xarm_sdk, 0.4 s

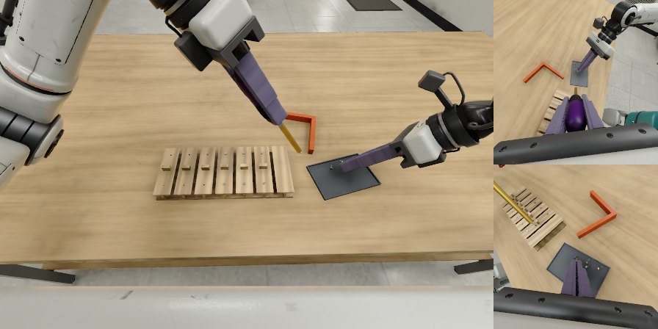R 410 -236 37, 20 49 -85, 63 -73 -27, 2. L 403 -39 203, 0 -55 -84, -85 -44 29, 31. Base. Camera 142 0 420, 58 0 -82, 0 -100 0
right.set_servo_cartesian([409.7, -236.3, 36.7, -162.4, -27.3, 32.7])
right.set_gripper_position(12)
left.set_servo_cartesian([403.1, -38.9, 203.3, 161.1, -27.8, -53.3])
left.set_gripper_position(207)
base.move(0.0, 0.0, 0.0)

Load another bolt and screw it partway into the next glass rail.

right.set_servo_cartesian([410.4, -219.0, 35.6, -162.0, -13.5, 0.3])
right.set_gripper_position(0)
left.set_servo_cartesian([403.2, -39.0, 204.0, 161.1, -27.9, -53.3])
left.set_gripper_position(0)
base.move(0.1, -0.1, 0.0)
